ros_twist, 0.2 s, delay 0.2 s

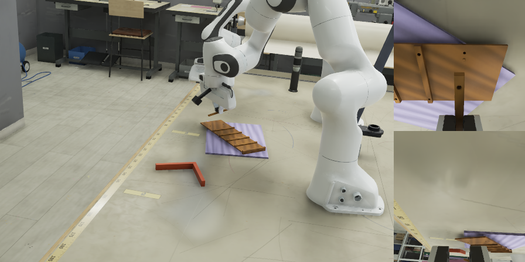R 574 -288 74, -2 55 -84, -99 -14 -6, 19. L 488 -49 83, -13 -13 -98, 69 -72 1, 7. Camera 202 1715 701, 19 -91 -37, -97 -23 7

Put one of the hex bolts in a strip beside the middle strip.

right_twist: {linear: {x: 0.037, y: -0.193, z: -0.021}, angular: {x: -1.03, y: 0.27, z: -0.50}}
right_gripper: {position: 0.016}
left_twist: {linear: {x: 0.000, y: -0.003, z: -0.079}, angular: {x: 0.08, y: -0.10, z: -0.01}}
left_gripper: {position: 0.000}
